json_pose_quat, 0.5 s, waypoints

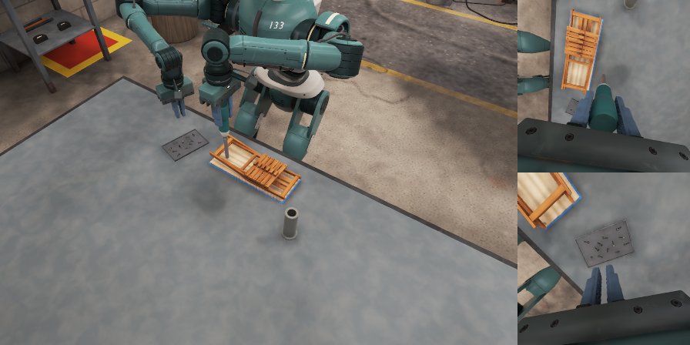R 409 -139 904, 0 0 -100, 92 -39 0, 10. L 487 129 1072, -1 0 -100, 100 1 -1, 34. Base. Camera 1038 621 1704, -53 -37 -76, -57 82 0
{"right": {"position": [0.409, -0.139, 0.904], "rotation": [0.002, 0.833, 0.554, 0.001], "gripper": 0.010}, "left": {"position": [0.487, 0.129, 1.072], "rotation": [0.004, -0.705, -0.710, 0.001], "gripper": 0.034}, "base": [0.000, 0.000, 0.000]}

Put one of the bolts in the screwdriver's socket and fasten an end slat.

{"right": {"position": [0.363, -0.148, 0.813], "rotation": [0.002, 0.849, 0.528, 0.001]}, "left": {"position": [0.487, 0.129, 1.073], "rotation": [0.003, -0.705, -0.709, 0.002], "gripper": 0.000}}
